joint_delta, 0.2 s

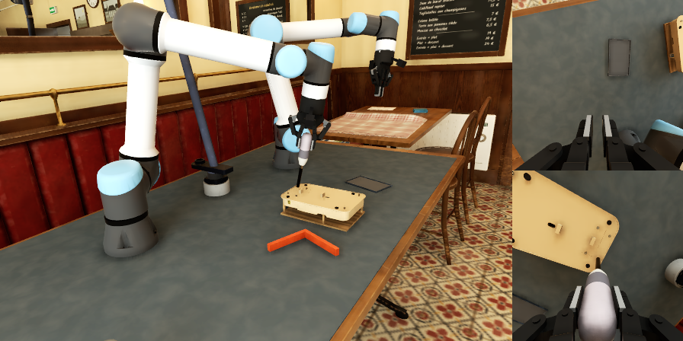R joints 39 13 93 97 80 102, 369 52 985, -22 3 -98, -88 -45 18, 33. L joints -45 -14 103 78 80 -63, 428 538 1092, 0 -26 -97, -29 -93 25, 11. Camera 914 -887 1257, -59 74 -32, 79 61 -6

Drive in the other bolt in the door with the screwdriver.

R472536458443466464490
